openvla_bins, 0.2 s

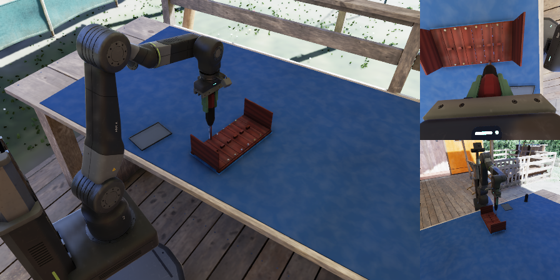R 0 -123 1277, 1 74 67, -71 48 -52, 34. Base. Camera 958, -2 -73 -68

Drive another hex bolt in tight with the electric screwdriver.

128 128 128 128 128 128 0 128 128 128
